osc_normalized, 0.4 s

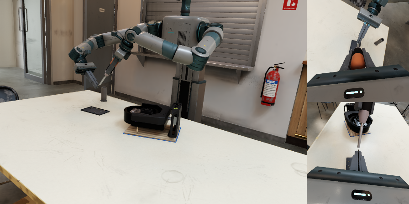R 646 -201 163, 0 77 -64, 100 -1 0, 2. L 645 -94 273, -1 -63 -78, -84 -42 35, 35. Base. Camera 1597 917 475, -78 -57 -26, -60 79 8

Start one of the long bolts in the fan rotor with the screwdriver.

[-0.002, -0.002, 0.002, 0.000, 0.000, 0.000, 1.00, 0.006, -0.022, 0.005, 0.013, 0.003, -0.002, 0.60, 0.000, 0.000, 0.000]
